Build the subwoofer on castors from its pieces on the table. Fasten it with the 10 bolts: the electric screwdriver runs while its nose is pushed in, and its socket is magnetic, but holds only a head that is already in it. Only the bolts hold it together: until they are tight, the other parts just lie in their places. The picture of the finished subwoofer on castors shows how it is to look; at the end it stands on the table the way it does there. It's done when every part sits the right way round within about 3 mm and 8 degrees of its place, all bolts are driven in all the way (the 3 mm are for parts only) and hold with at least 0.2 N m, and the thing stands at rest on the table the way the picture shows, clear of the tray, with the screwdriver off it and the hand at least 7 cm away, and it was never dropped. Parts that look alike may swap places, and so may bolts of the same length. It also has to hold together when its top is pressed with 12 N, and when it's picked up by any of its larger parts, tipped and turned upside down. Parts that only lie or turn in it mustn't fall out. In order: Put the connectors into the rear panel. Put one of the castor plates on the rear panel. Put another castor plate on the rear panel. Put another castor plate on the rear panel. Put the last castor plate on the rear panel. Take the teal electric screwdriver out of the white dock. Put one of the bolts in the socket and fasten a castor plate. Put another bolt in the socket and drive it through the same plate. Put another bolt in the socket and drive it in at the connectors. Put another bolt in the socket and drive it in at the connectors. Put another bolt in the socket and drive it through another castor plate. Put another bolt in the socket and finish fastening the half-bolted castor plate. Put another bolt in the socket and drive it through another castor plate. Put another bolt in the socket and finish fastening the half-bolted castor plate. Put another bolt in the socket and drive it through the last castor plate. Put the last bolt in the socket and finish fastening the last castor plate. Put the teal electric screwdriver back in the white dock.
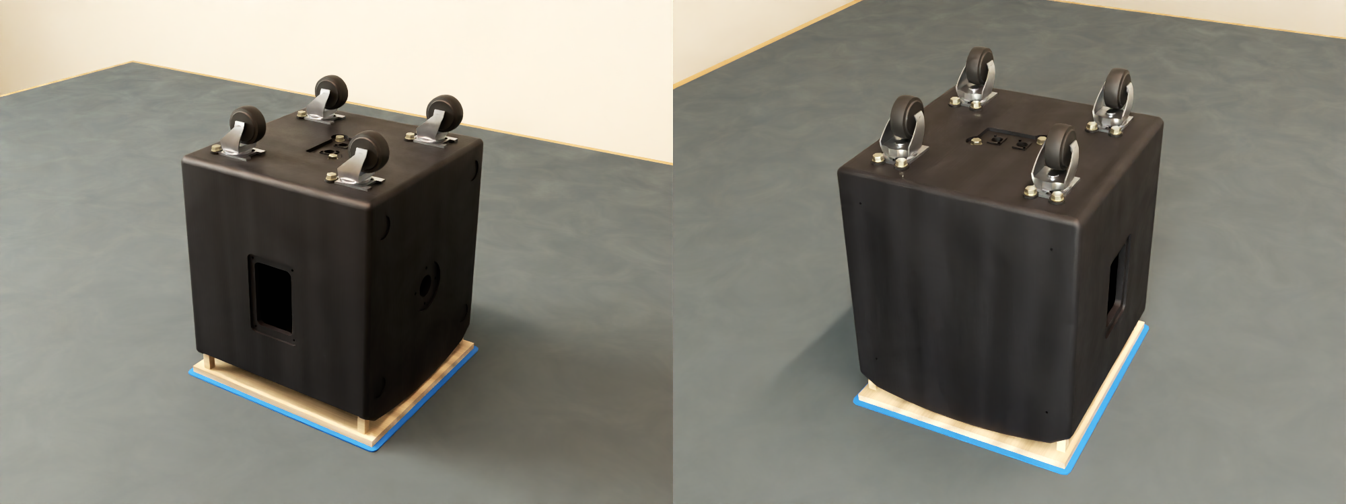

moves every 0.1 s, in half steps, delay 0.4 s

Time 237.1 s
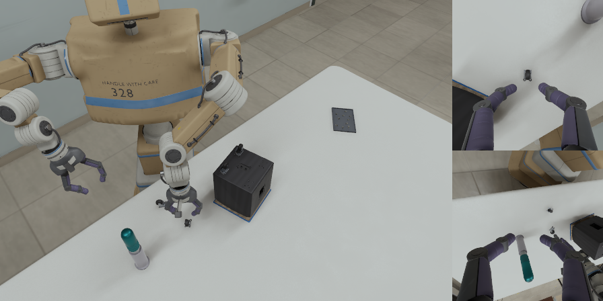C549 R391700394529596498577478559042t500470646i500529646e322628416 L459741391499600500400499500037t500527646i500473647e494638422

R440450508496432522500
R451462507498444518500e514460527
R465470505499458513500
R479480505501474509500
R491490504501488504500
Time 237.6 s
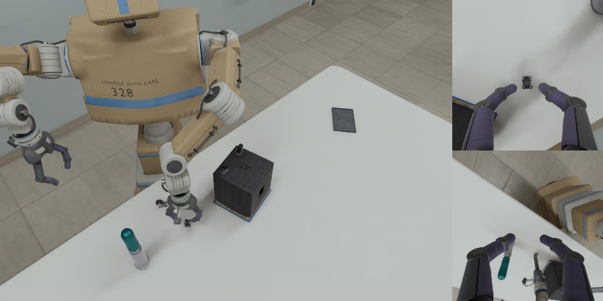C549 R373687396510600499523498597042t500470646i500529646e321608428 L459749391499600499400499504037t500527646i500473647e493645421

hold
hold
R502496503
hold
hold
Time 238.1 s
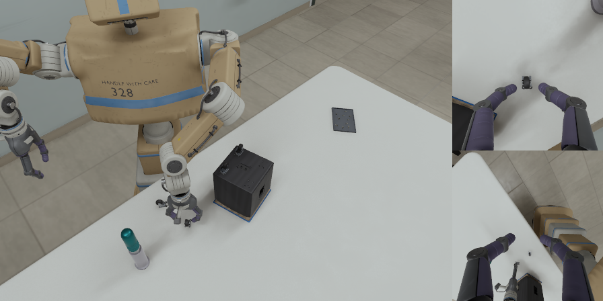C549 R364681397500600500490500600042t500470646i500529646e322601433 L459749391499600499400499504037t500527646i500473647e493645421

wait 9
L502500503
L502506503
L502514503
L503518505
L505518504e500524500
L504516502
L504514502
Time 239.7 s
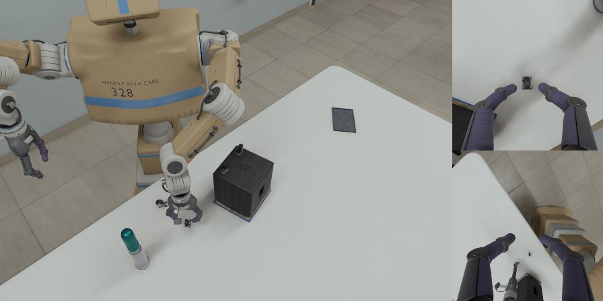C549 R364681397500600500490500600042t500470646i500529646e322601433 L459750391499600499400499504037t500527646i500473647e493646421

Le498516501
Re506504498
L501498502
Lt500495500i500506500
hold
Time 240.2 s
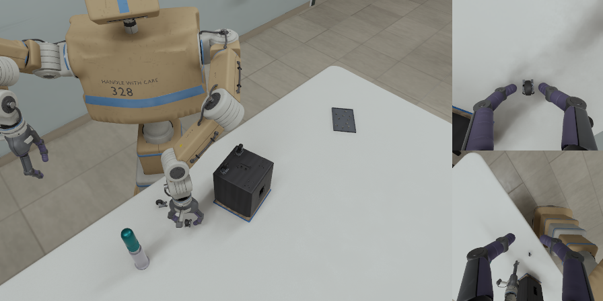C549 R364681397500600500490500600042t500470646i500529646e322601433 L460755391500600499400500504037t500527646i500473647e493650421

Lt500495500i500506500
Lt500495500i500506499
Lt500495500i500506499
Lt500495500i500506500
Lt500495500
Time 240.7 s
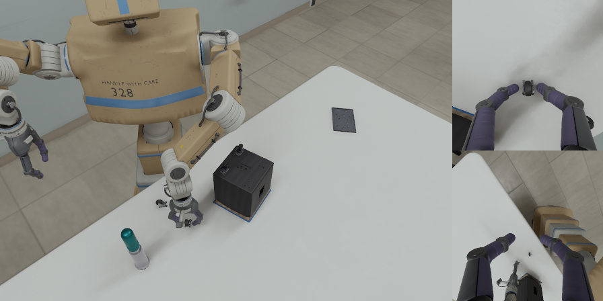C549 R364681397500600500490500600042t500470646i500529646e322601433 L460755391499600499400500504028t500523646i500478647e493652421

Lt500499500i500501500
Lt500493497i500510495
Lt500487494i500519491
Lt500484493i500523489
hold
Li500523490
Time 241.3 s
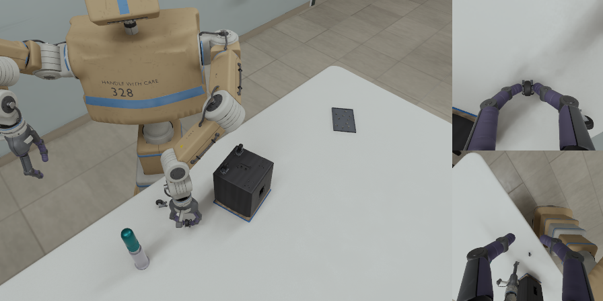C549 R364681397500600500490500600042t500470646i500529646e322601433 L459755391499600499400499504017t500517646i500483647e493652421

hold
hold
Li500522490
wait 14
L502496503
L502484503
L504468502
L508456504500490500500
L516450506500478500500
L529438509500454500500
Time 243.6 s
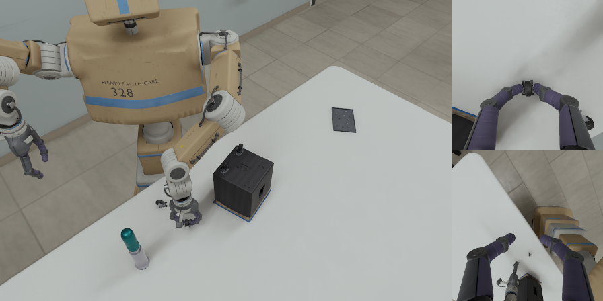C549 R364681397500600500490500600042t500470646i500529646e322601433 L460755391499600499400499504014t500516646i500485646e493652421

L539426514502430499500
L546416514502416499500
L549414514502412499500
L549414514500412497500e547446518
L548416516500414497500e536432524
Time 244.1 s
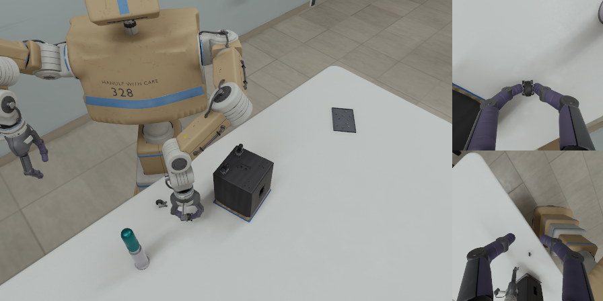C549 R364681397500600500490500600042t500470646i500529646e322601433 L463744392500600499401499486014t500516646i500485646e500645421

L546414514502412499500e531426530
L545412515500410500500e527428532
L549420514500412500500e527436535
L556432517502414499500e532450536
L567448519502412499500e538462537
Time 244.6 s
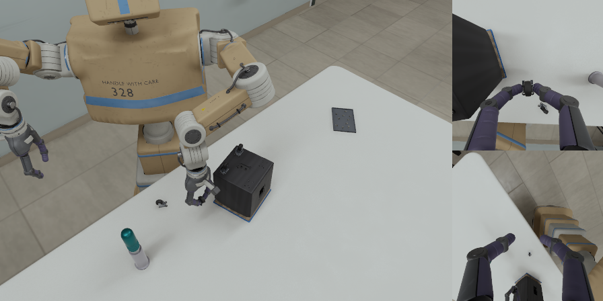C549 R364681397500600500490500600042t500470646i500529646e322601433 L475722396501600498439499421014t500516646i500485646e514631426

L574460519499412498500e545472540
L579476523499414498500
L584488526499414498500e555500540
L580498524499422498500e546496538
L569504522500432500500
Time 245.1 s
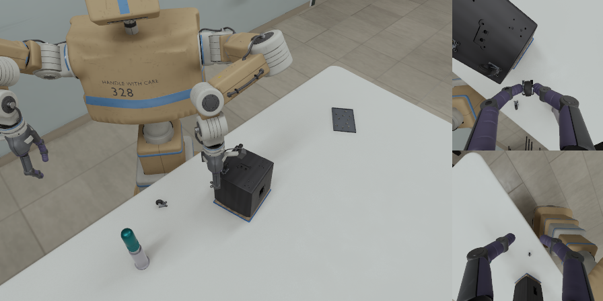C549 R364681397500600500490500600042t500470646i500529646e322601433 L489703400502600499515499401014t500516646i500485646e524615436

L548514516500454500500
L525528507499476498500
L511534502
L504532502502498499500t500484493
L501520502
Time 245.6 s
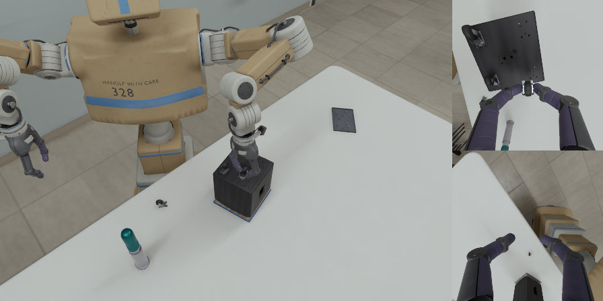C549 R364680397500600500490500600042t500470646i500529646e322601433 L509701406503600500578497437014t500516646i500485646e538614448

hold
hold
hold
hold
hold
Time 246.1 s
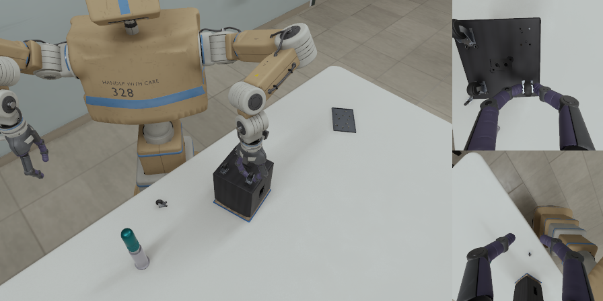C549 R364681397500600500490500600042t500470646i500529646e322601433 L513709406504600501584497446014t500516645i500485646e541619447

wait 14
L500500503
L498504501498498501500
L497508502
L497508502
L498506501498500501500
L497504500
L498504501
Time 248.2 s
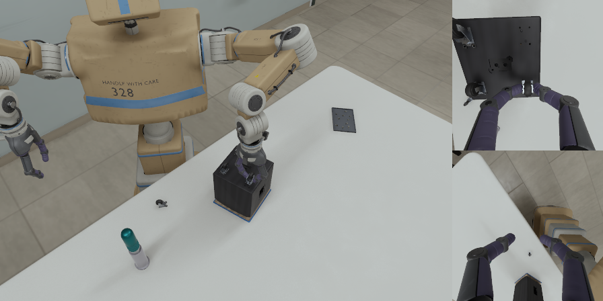C549 R364681397500600500490500600042t500470646i500529646e322601433 L513710406503600500584497446014t500516645i500485646e541620447

L501504502
hold
L500496503
hold
L500498503
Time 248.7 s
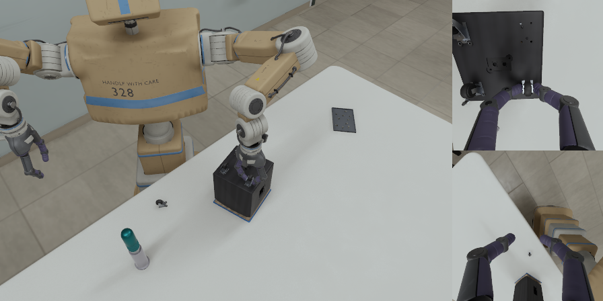C549 R364681397500600500490500600042t500470646i500529646e322601433 L512712406503600499584497446014t500516645i500485646e541621446

hold
hold
hold
hold
hold
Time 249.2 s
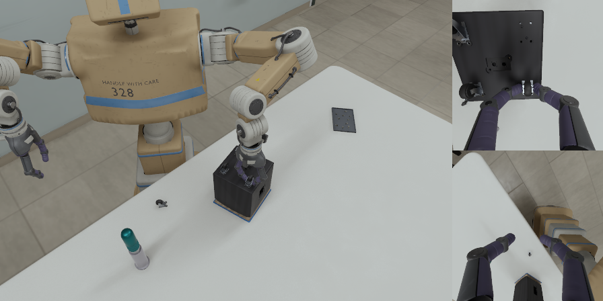C549 R364681397500600500490500600042t500470646i500529646e322601433 L513712406503600499584497446014t500516645i500485646e542621446

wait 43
Lt500485494
hold
hold
hold
hold
hold
hold
hold
hold
hold
hold
hold
hold
hold
hold
hold
hold
hold
hold
hold
hold
Lt500489496i500516494
Lt500497499i500505499
Lt500501500i500499500
Lt500503500i500497500
Lt500505500i500495500
Lt500507500i500493500
Lt500505500
Lt500502500
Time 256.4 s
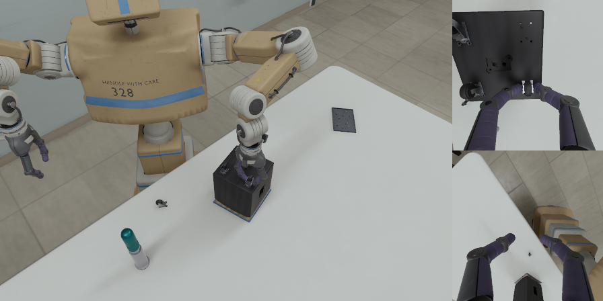C549 R364681397500600500490500600042t500470646i500529646e322601433 L513712406503600499584497446017t500518646i500484646e542621446

R498502504 L500494503
R497516510501506504500 L500480503
R494536519503512508500t500501500i500498500 L501462502
R490562531505518514500t500505499i500493499 L501448502
R487580541505522518500t500507499i500489498 L498440504500504500500
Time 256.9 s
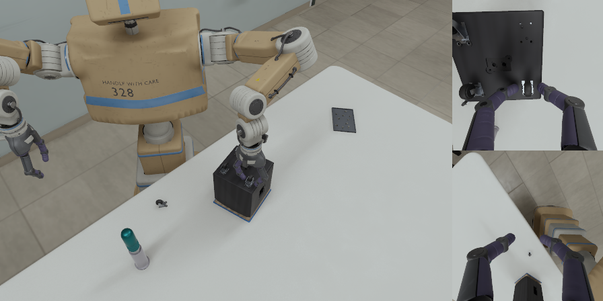C549 R364681397500600500490500600042t500470646i500529646e322601433 L513712406503600499584497446031t500524646i500477646e542621446

R485590545507524520500t500508498i500489497 L490430510502524499500e484456516
R483592546505524521500t500498501i500504501 L481426518503546500500e476442522
R480596545505524521500 L471430525503568500500
R481598543503524522500i500507502e547554448 L466438528503582500500
R483598541503526522500 L470446526503582500500
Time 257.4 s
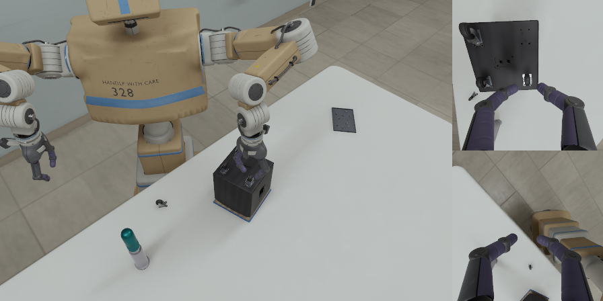C549 R362696403489599505505496600029t500476645i500521645e324606428 L512701406502600499583497444031t500524646i500476646e541617449

R483594539500524522500t500501500 L474456523501570502500
R483586539499522520500t500501500 L481466518501552502500e486476512
R485572535500518517500 L488478514503534500500
R488552525499512513500 L493488507503516500500
R491534516499508508500 L498496504500504500500
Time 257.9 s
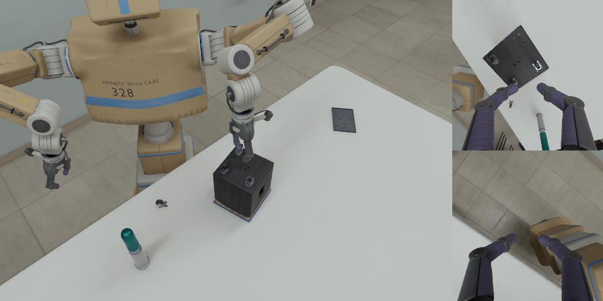C549 R356722414471595513528495596037t500473646i500526646e334619415 L506685412502600499533499406031t500524646i500476646e537604455

R496516508 L500498503
hold
hold
hold
hold
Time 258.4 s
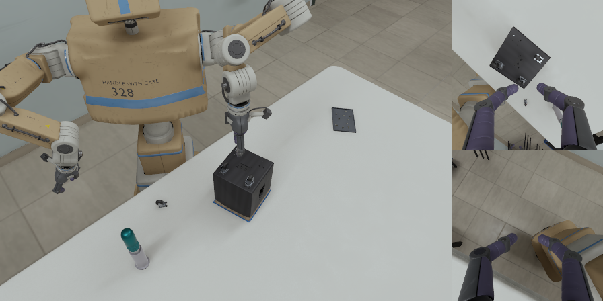C549 R353737420461590517541500591036t500474646i500526646e343635407 L503681414501600499512499401031t500524646i500476646e535601458

B500500504
B500501513
B500501526
B500502539
B500502551
B499503562
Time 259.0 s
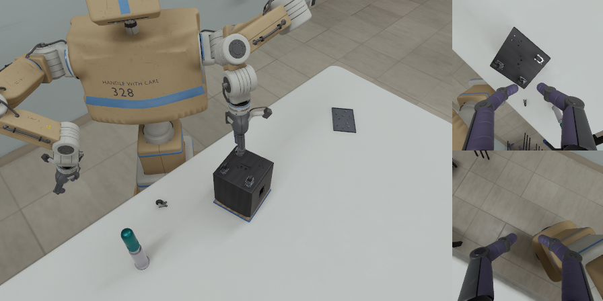C549 R353738420461591517540500592036t500474646i500526646e344635407 L504681414501600500513499401031t500524646i500476646e535601458

B499503569
B499503576
B500503578
B500503578
B499503575
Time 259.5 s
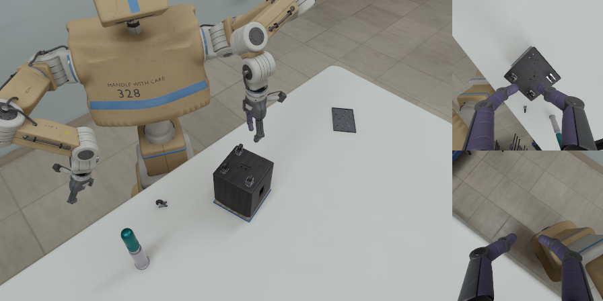C549 R368738409459591510523500597036t500474646i500526646e359635396 L517681430501600500530499405031t500524646i500476646e540601476

B499503572
B500503565
B500503555
B500502543
B500501530
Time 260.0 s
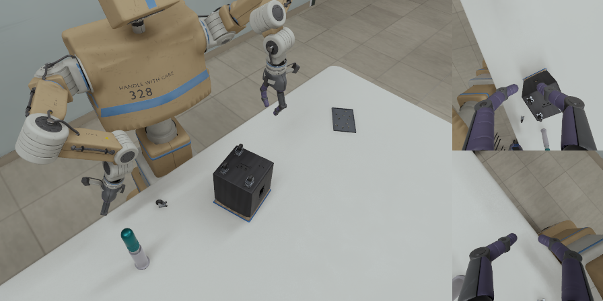C549 R395738398458591498495500600036t500474646i500526646e389635383 L533681459501600500555499417031t500524646i500476646e542601509

B500501517
B500504505
B503515500
B506530499
B509543500
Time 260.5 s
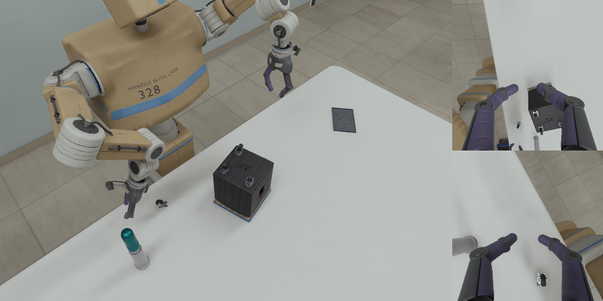C549 R412737395459591491479500598036t500474646i500526646e411635379 L538681478501600500568499427031t500524646i500476646e538601531

B511552500
B511554500
B510549500
B508539500
B505524500
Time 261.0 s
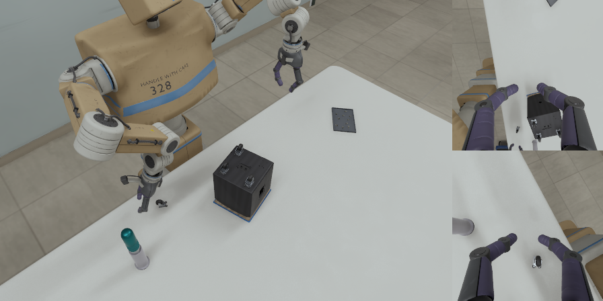C549 R424738402459591491479500598036t500474646i500526646e423635385 L550681485501600500569499427031t500524646i500476646e547601538

hold
hold
hold
hold
hold
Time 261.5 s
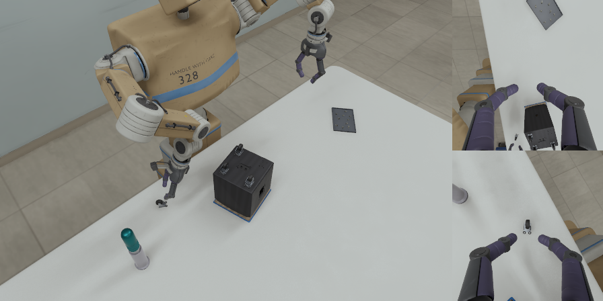C549 R442737413459591491479500598036t500474646i500526646e441635396 L568682496501600500569499427031t500524646i500476646e566601549

hold
hold
hold
hold
hold
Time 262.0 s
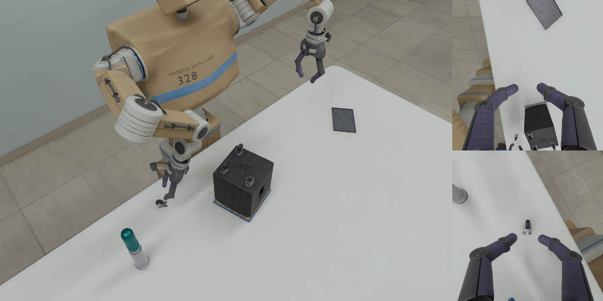C549 R442737412459591491479500598036t500474646i500526646e442635396 L567681496501600500568499427031t500524646i500476646e567601550

hold
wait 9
R497504502
R494516502500502500500
R490530500
R484538499
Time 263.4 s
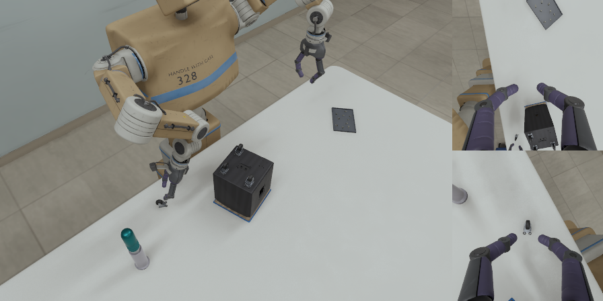C549 R441738412459591491479500598036t500474646i500526646e442635396 L567681496501600500568499427031t500524646i500476646e567601550

R482540498
R482532498
R486522498
hold
R498500501
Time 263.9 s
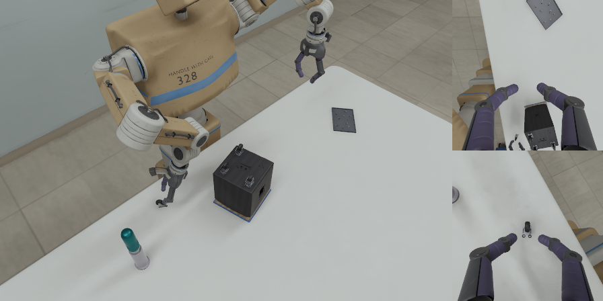C549 R439745412458590492480500598036t500474646i500526646e442640395 L567681496501600500568499427031t500524646i500476646e567601550

hold
R498498501
hold
hold
hold
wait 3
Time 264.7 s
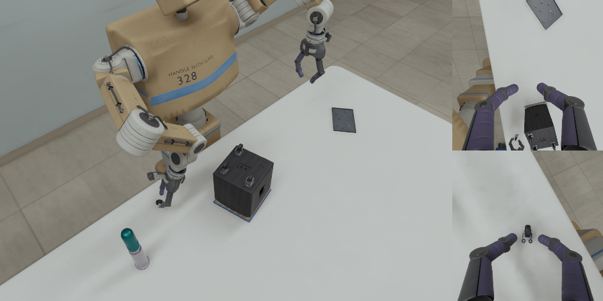C549 R437749411459591491480500598036t500474646i500526646e441645395 L567681496501600500568499427031t500524646i500476646e567601550

R497502502
R496508501
R494514502500502500500e495522496
R491516501
R488516501e489524495
R490512500497500500500
R491510501
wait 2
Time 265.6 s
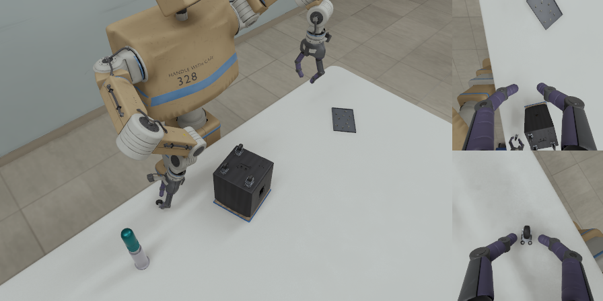C549 R436752412458591492480500598036t500474646i500526646e440648394 L567681496501600500568499427031t500524646i500476646e567601550

Rt500505500i500496500
Ri500495500
Rt500505500
Rt500505500i500495500
Rt500505500i500495500
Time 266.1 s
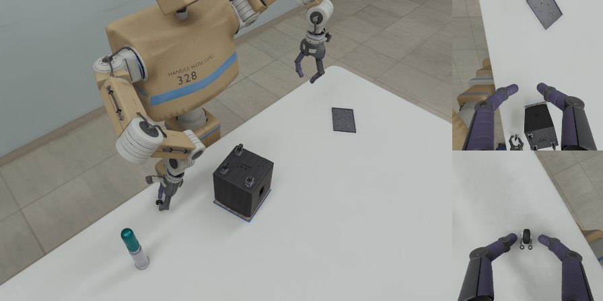C549 R435754411458591491480501598036t500474646i500526646e439651394 L567681496501600500568499427031t500524646i500476646e567601550

Rt500505500
Rt500505500i500495500
Rt500501500i500495500
Rt500505498i500493498
Rt500511495i500484493
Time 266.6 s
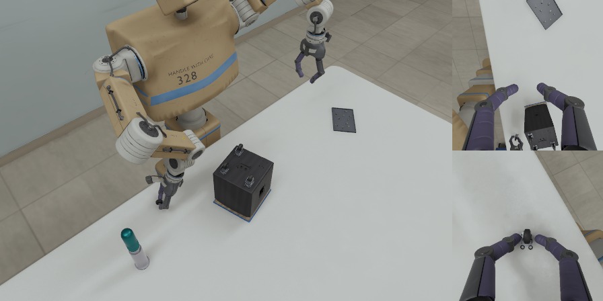C549 R435754411458591491480501598021t500481646i500519646e439651394 L567681496501600500568499427031t500524646i500476646e567601550

Rt500517492i500477489
hold
Rt500517493i500477490
Rt500516493
Ri500477489
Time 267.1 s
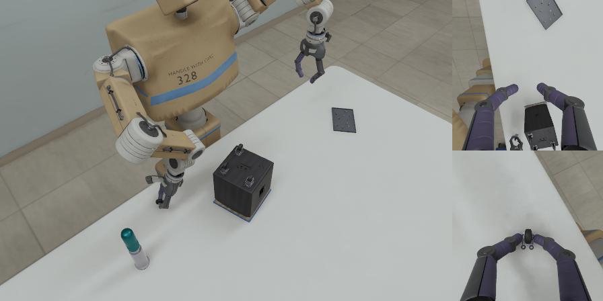C549 R435754411459591491480501598015t500484646i500516647e439651394 L567681496501600500568499427031t500524646i500476646e567601550

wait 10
R498492501
R498476501
R504460502499506498500
R514452502498514494500
R528442505496526491500
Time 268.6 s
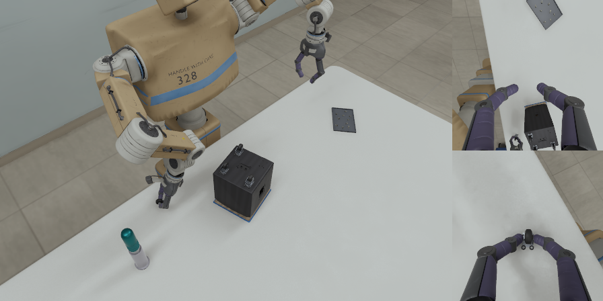C549 R435754411458591491480501598014t500485645i500516646e439651394 L567681496501600500568499427031t500524646i500476646e567601550

R546428507492542486500
R558418510490556482500
R563412510492560481500
R565410509495562482500e475438506
R566410507497564485500e481428515
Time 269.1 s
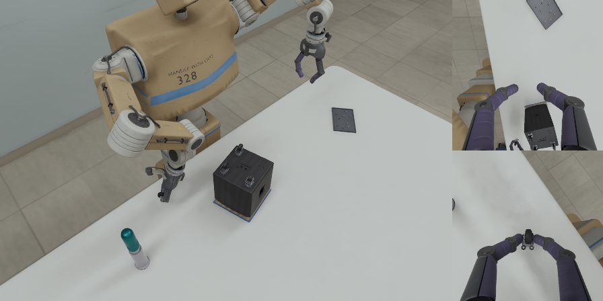C549 R439742412463593494495504600014t500485645i500516646e436643393 L567681496501600500568499427031t500524646i500476646e567601550

R567414509500564486500
R567416509501562487500e484452516
R566418507502562489500
R567422509505564489500
R569432508508562490500
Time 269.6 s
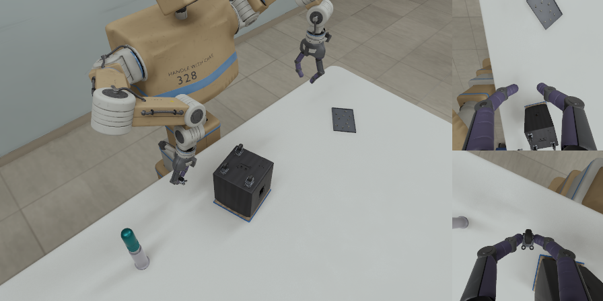C549 R456720414478597505549507587014t500485645i500516646e430625394 L567681496501600500568499427031t500524646i500476646e567601550

R575442509509562491500
R582454513511564495500
R588470514511564495500
R592486514513564494500e542516507
R597500513513562494500
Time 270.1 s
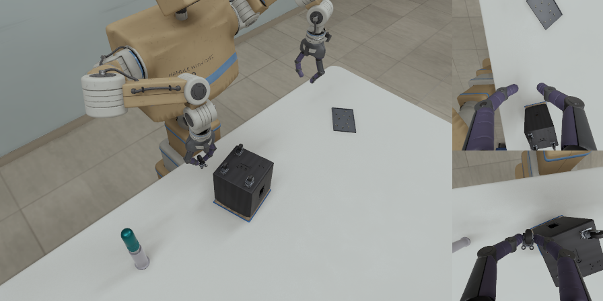C549 R475700417494598517589497546014t500485645i500516646e427616397 L567681496501600500568499427031t500524646i500476646e567601550

R601510515515562494500t500515494
R599518516518562497500i500476489
R594520515520558498500
R586520511519552499500
R568524506515540497500t500516493
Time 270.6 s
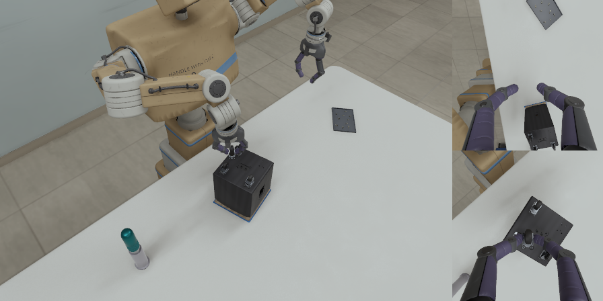C549 R500696421510596527599493489014t500485645i500516646e437619400 L567681496501600500568499427031t500524646i500476646e567601550

R542530505508524497500
R516536501503512498500
R502536499
R497528500
R496514501
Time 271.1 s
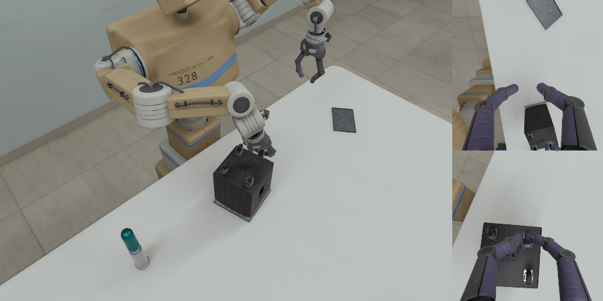C549 R522701425524591535584498446014t500485646i500516646e451630403 L567681496501600500568499427031t500524646i500476646e567601550

hold
hold
hold
hold
hold
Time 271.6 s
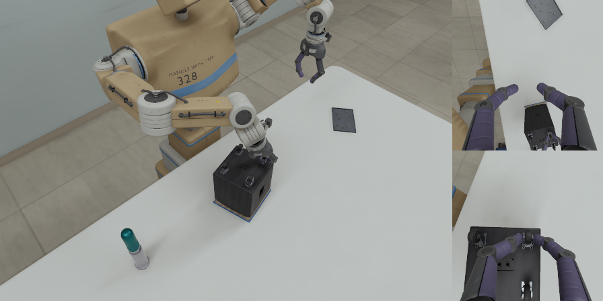C549 R524708425525590534582498443014t500485646i500516646e452636403 L567681496501600500568499427031t500524646i500476646e567601550

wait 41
Rt500515494
hold
hold
hold
hold
hold
hold
hold
hold
hold
hold
hold
hold
hold
hold
hold
hold
hold
hold
hold
hold
L500502503
L507514510
L519528516
L534546528
L545558537
L549564542
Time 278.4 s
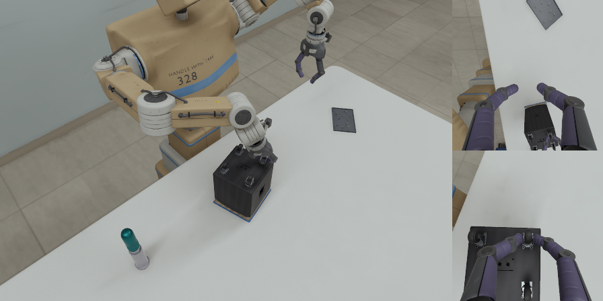C549 R524708425525590534583498444014t500485646i500516646e452636403 L567682496501600500568499427031t500524646i500476646e567601550

L550566541
L550568541
L552566539
L549564542
L548566544e524562527
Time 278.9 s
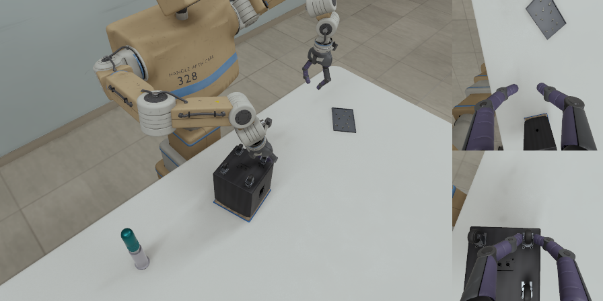C549 R524708425525590534582498444014t500485646i500516646e452636403 L579697505500600500568500427031t500524646i500476646e573610556

L551568545
L551564545e516560523
L544556538
L535546529e509546513
L524532520
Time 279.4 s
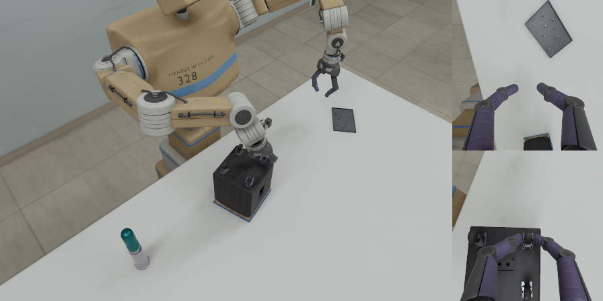C549 R524708425525590534582498443014t500485646i500516646e452636403 L592715516500600500568500427031t500524646i500476646e580623563

L513520515
L505506507
hold
L497496500
hold
